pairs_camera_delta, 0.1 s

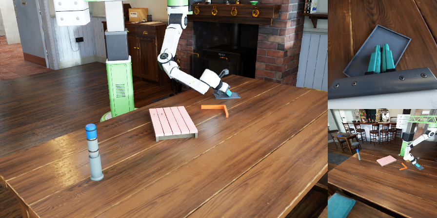R 388 -94 1870, 62 36 69, 64 26 -72, 6. Base. Camera 625, -3 -93 -36

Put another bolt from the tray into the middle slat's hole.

position x=+0 y=-1 z=+0 rotation rx=-0.1 ry=-0.2 rz=+0.1 grip=-6
